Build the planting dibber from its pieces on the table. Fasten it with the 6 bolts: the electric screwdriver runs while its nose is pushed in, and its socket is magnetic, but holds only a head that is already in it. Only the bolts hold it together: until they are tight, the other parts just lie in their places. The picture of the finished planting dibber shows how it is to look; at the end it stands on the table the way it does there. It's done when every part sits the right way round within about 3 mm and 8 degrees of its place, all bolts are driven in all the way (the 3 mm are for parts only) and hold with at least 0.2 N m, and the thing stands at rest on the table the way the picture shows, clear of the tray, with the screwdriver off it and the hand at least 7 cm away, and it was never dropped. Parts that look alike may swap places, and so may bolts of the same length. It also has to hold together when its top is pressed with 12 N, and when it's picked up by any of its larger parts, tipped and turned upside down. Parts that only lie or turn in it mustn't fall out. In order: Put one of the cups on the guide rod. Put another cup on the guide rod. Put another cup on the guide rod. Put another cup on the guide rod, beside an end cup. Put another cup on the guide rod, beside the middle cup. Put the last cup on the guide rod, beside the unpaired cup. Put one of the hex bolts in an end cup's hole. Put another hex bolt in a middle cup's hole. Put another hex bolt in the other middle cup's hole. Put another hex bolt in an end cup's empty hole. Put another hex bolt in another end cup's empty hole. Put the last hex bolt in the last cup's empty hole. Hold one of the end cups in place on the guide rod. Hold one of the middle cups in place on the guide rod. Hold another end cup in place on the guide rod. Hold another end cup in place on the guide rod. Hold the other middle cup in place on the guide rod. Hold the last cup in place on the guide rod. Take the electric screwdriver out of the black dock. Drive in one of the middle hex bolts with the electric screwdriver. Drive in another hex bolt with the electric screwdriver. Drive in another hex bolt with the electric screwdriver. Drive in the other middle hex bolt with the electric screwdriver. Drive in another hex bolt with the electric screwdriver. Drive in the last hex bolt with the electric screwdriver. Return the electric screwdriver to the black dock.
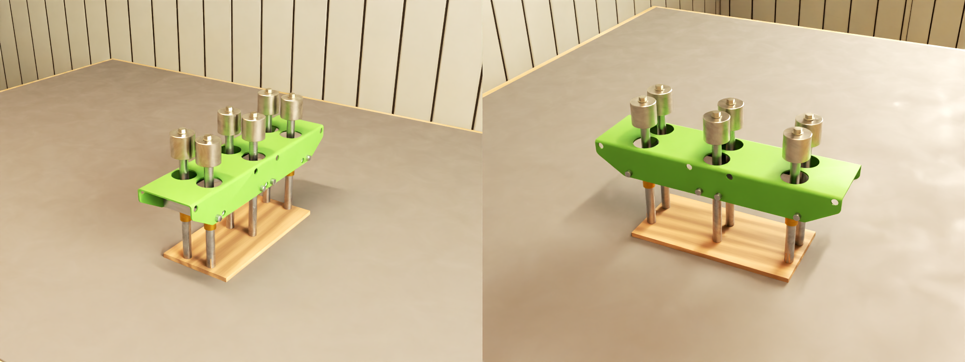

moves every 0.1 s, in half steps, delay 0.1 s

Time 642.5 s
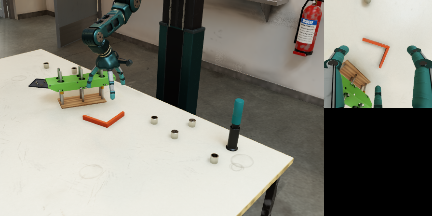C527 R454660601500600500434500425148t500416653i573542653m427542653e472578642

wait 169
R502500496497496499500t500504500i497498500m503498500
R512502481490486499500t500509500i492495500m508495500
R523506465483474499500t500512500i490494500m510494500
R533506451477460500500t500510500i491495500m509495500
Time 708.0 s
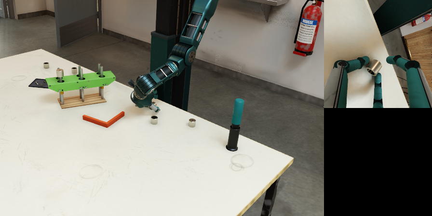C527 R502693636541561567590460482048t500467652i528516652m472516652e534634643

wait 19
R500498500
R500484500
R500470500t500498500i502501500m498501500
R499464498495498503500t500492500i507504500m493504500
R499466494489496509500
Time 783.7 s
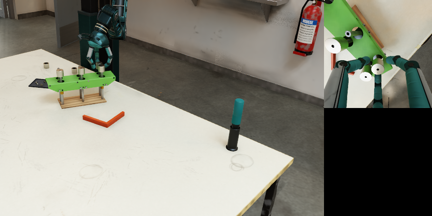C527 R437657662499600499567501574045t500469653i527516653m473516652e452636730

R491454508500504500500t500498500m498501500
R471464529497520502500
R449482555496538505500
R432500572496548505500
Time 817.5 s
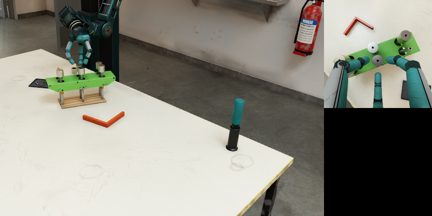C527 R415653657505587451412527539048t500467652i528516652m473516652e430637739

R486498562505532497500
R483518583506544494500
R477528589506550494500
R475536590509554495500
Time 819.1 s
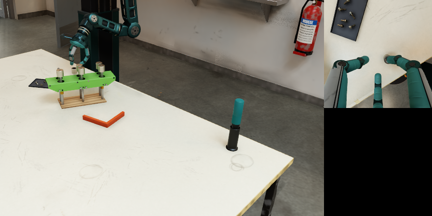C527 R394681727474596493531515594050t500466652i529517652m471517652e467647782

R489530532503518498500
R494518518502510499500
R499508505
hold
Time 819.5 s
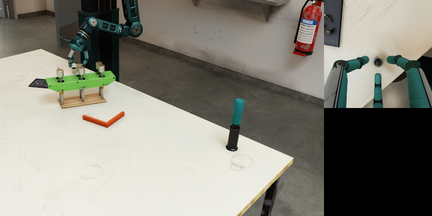C527 R392687734475597498543513589050t500466652i529517652m471517652e470647783

hold
hold
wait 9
R497510499
R496526500501500502500
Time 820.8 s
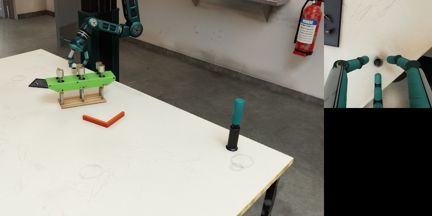C527 R392687734475597498543513589050t500466652i529517652m471517652e470647783

R497534499
R500534500
R500524500
R500510500
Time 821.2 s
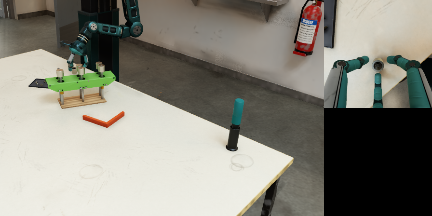C527 R392693734474597499543513589050t500466652i529517652m471517652e471647783

hold
hold
R500500500t500506500i495497500m504498500
Rt500511500i491495500m509495500
Rt500512500i490494500m509495500
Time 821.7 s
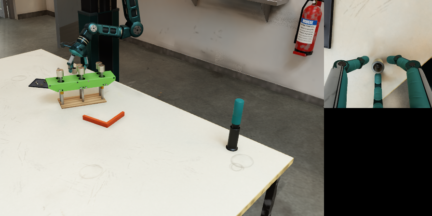C527 R392694734474597499543513589049t500467652i528516652m472516652e471647783

Rt500512500i490494500m510494500
Rt500505500i496497500m508495500
Rt500501500i499500500m501500500
Rt500506497i493496496m506497497
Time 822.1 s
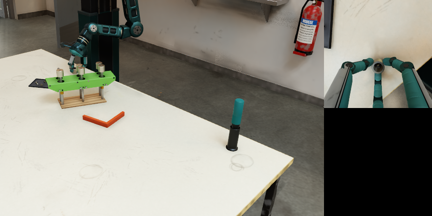C527 R392694734474597499543513589027t500479654i519511653m480511653e471647783

Rt500511494i487492493m512493493
Rt500515493i483490491m516491491
hold
Rt500513494
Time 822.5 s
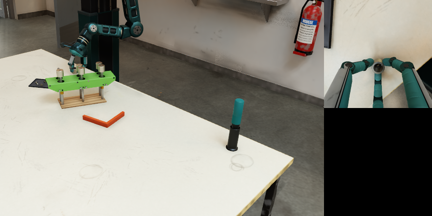C527 R392695734474597499543513589025t500480652i518510652m481511652e471647783

hold
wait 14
R502498499502500499500
R503486498503498498500
R506472494504496495500
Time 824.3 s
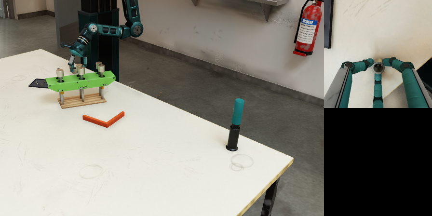C527 R392694734475597499543512590025t500480652i518510652m481511652e471647783

R515470482507490484500
R525476468512484474500
R535486462515480467500
R542492461518478464500
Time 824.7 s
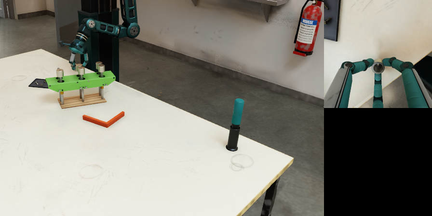C527 R395689730485599503537503593025t500480652i518510652m481511652e464648780

R542494461518476464500i485491492
R541494459518476464500m515491492
R541496456517476462500i485491492
R540498454517478462500i485491492
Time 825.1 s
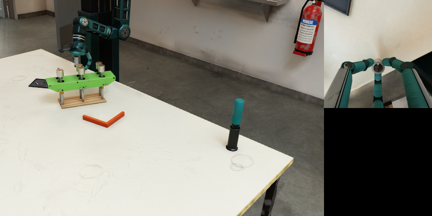C527 R405688722509598516519483597025t500480652i518510652m481511652e451649771

R540500457518478464500i485491492
R541502459518476464500i485491492
R541504459517476462500i485491492
R541504459517478462500i485491492
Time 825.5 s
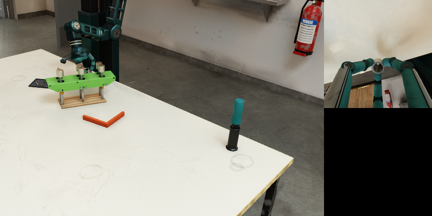C527 R414688713531590532495468595025t500480652i518510652m481511652e440646758

R538506458518478464500i485491492
R538510458516478465500i485491492
R535512462514480468500i485491492
R533512466512484474500i485491492
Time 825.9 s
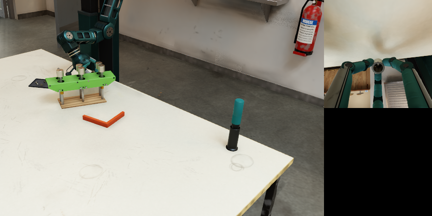C527 R423689705546573550470460587025t500480652i518510652m481511652e431640744

R523514477509490480500i485491492
R515516486504494488500i485491492m515491492
R509512495501496495500i485491492
Ri485491492
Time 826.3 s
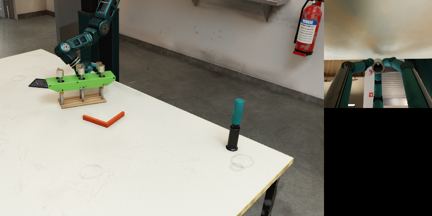C527 R429692700552562559456460580025t500480652i518510652m481511652e427633733

Ri485491492
R500500500i485491492
Ri485491492
Ri485491492
Ri485491492
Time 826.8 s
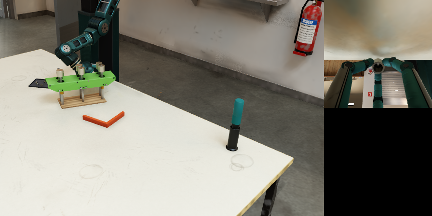C527 R429692700551562560455460580025t500480652i518510652m481511652e427632732

Ri485490492
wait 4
Ri485490492
R500504500i485490492
R500512500501502497500i485490492
R499512498501504497500t500506497i492495496m508495496
Rt500499500i499500500m501500500
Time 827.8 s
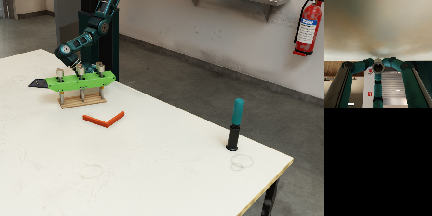C527 R429694700552561560455460580025t500480652i518510652m481511652e426632732

Ri501500500m499500500
Rt500499500i501501500m499501500
Rt500499500i502501500m498501500
Rt500498500
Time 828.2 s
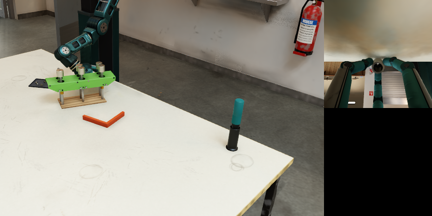C527 R429694699553561559456460581029t500478653i520511652m480512652e426631731

hold
Rm500500499
Rt500499500i501501500m499500500
hold
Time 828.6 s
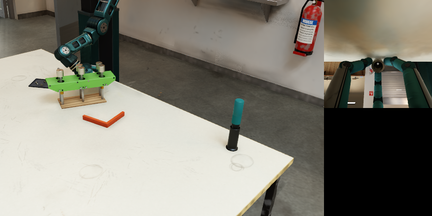C527 R429694699553561559456460581032t500475653i521512653m479512652e426631731

R500498500
Ri500500499
Rt500498499i501501499m498501500
Rt500497499i502501499
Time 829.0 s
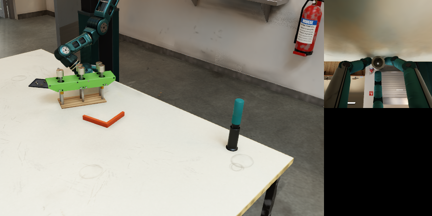C527 R429694699553561559456460581035t500474653i523513653m478513652e426631731

R500498500i502501500m498501500
Rt500499500
Rt500498500i502501500m497502500
Ri502501500
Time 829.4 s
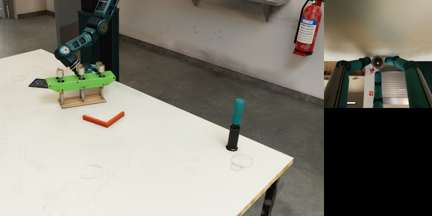C527 R429694699553561559456460581039t500472652i524514652m476514652e426631731

R501498502t500496500i503502500m496502500
hold
R501498502
hold
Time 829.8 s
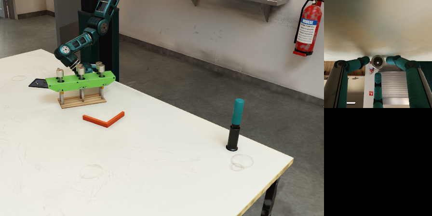C527 R429694699553561559456461581047t500468652i527516652m472516652e426632732

hold
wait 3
R500498500
R500484500
R500468500498500501500t500498500i503501500m498501500
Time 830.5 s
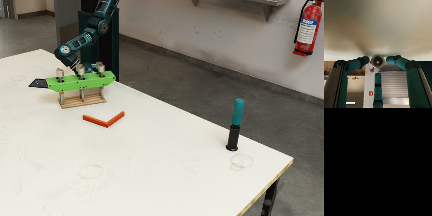C527 R429693700553561559456460581048t500468652i528516652m472516652e426632732

R500462500493496504500t500492500i507504500m493504500
R503464501485492509500
R504470502473484517500
R505478504463476525500
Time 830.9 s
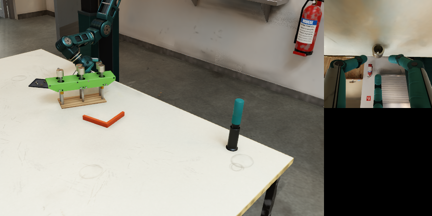C527 R429686699547569555454465582061t500461652i533519652m466519652e429635736

R507484503458472528500
R508488505458470530500
R506492506458470530500
R505494504460470531500
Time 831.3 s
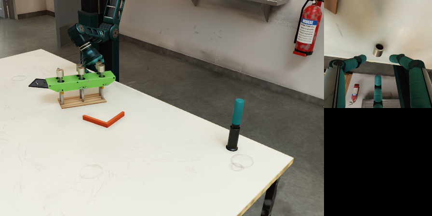C527 R429683700520591537443480580064t500460652i535520652m465520652e439642746

R505494504461468533500
R505496504462468535500
R506498506462468535500
R504498507465468535500
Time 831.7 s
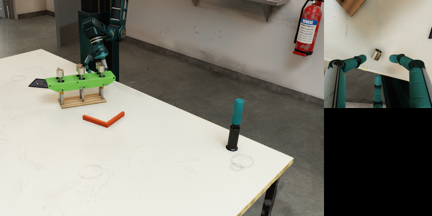C527 R429682700490599510430486570064t500460652i535520652m465520652e448647759

R504500507466468537500
R503502505465468538500
R503504505466468540500
R504506507466468540500
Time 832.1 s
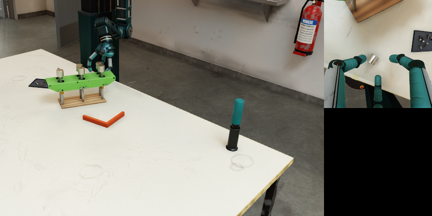C527 R429682700465591479419481556064t500460652i535520652m465520652e456649777

R506508506468468540500
R503508505469470542500
R502510503472474538500
R502512503476478533500
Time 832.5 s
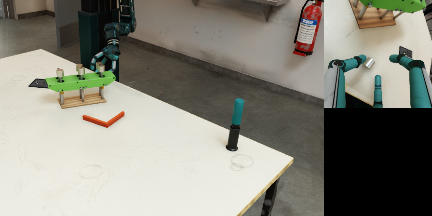C527 R430683700448570451416467543064t500460652i535520652m465520652e461645798

R501514502481482526500
R501516502487488517500
R500510500494494509500
hold
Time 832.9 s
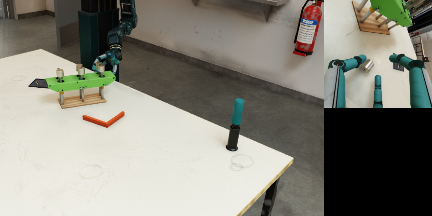C527 R430685700444554437418458538064t500460652i535520652m465520652e463642807

hold
R500502500
hold
R500500500
hold
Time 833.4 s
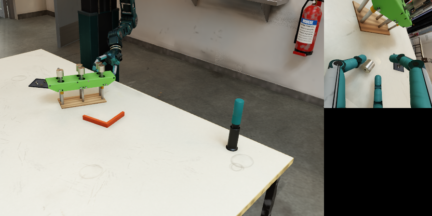C527 R430686700444553437418458538064t500460652i535520652m465520652e463641808

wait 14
R500502500t500502500i498499500m503498500
R501514497500504500500t500504500i496498500m504498500
R502526496501508502500m504498500
R502528496t500504500i496498500m503498500
R500526500t500501500m503498499
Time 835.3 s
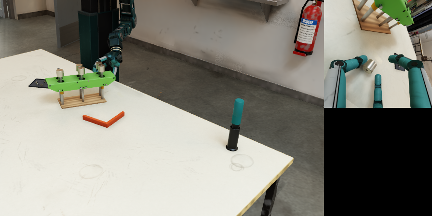C527 R430688700442553439419457540057t500463652i532518652m468518652e461642807

R498524501t500506499i492495498m509495498
R500518500t500511497i486492495m515492495
R500510500t500513496i484491494m516491494
Rt500497502i505503502m494503502
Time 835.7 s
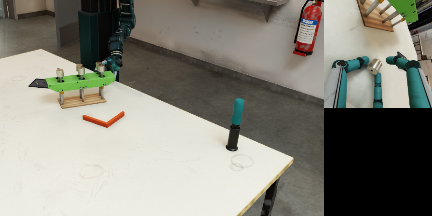C527 R430693700441553439419457541041t500469651i524514650m476514650e460642806

Rt500492503m489507504
Rt500494503i505503505m493504504
Ri493496501m498501501
Rt500499500i490494500m501500500
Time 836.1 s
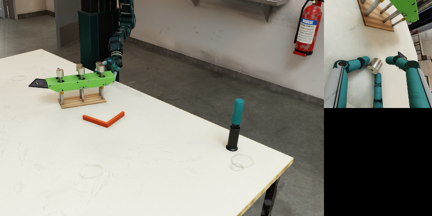C527 R430694700441553439419457541047t500467652i527515652m472516652e460642806

Ri489494500
R500502500t500504499i498499499m504497499
Rt500510498i494496496m511494497
Rt500515496i489494492m517490493
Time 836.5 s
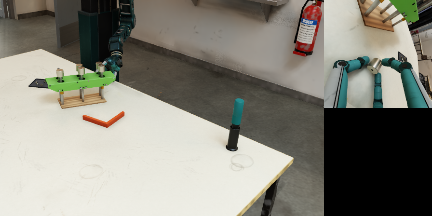C527 R430694700441553439419457541038t500468652i516509653m473516652e460642806

Rt500513495i487493492m516491493
Rt500511496i489493494m513492494
Ri490494495
hold
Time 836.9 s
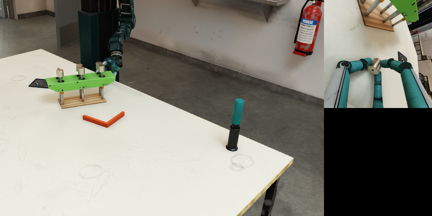C527 R430694700441553439419457541025t500475651i512507649m480511650e460642806

Ri491495496
hold
Rt500511496
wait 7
Ri492495496
hold
hold
Rm512492494
R500490500m512492494
